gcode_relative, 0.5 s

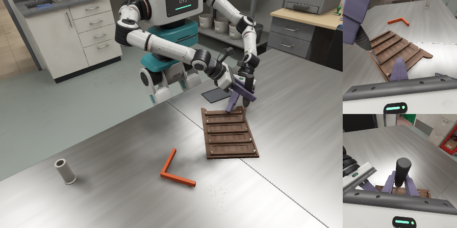R 678 -85 156, 50 59 -63, 77 -64 0, 31. L 588 -104 37, 25 -78 -57, -95 -30 0, 0. Base. Camera 1119 -747 703, -65 41 -64, 58 81 -8

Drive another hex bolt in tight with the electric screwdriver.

T1 G91 G1 X0.7 Y0.0 Z-0.7 A0.0 B0.0 C0.0 S0.0
